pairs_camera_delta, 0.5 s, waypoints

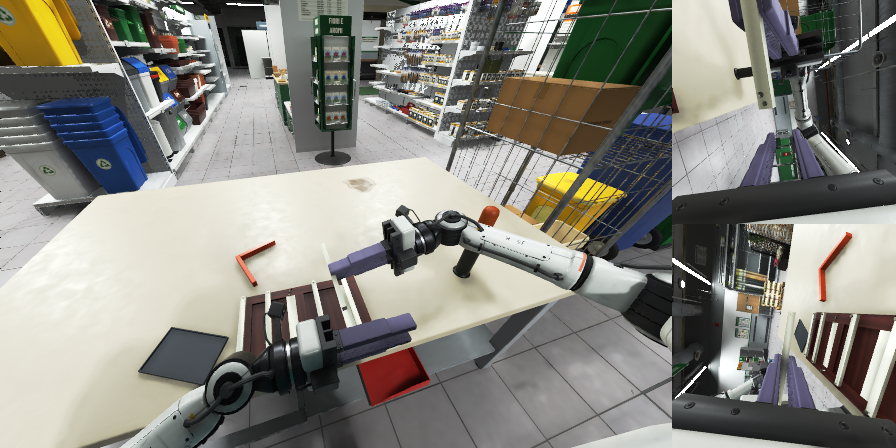R 1 98 464, -94 35 -6, 23 72 65, 12. L 110 171 365, 96 -17 21, -1 -79 -61, 30. Base. Head -16 38. Camera 534, 0 -79 -61

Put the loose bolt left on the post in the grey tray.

R: position x=+0 y=-12 z=-7 rotation rx=-3.9 ry=-8.1 rz=+10.0 grip=-11 | L: position x=+29 y=-5 z=+7 rotation rx=-0.2 ry=-0.3 rz=+0.1 | base forward=+0 left=+0 turn_left=+0.0
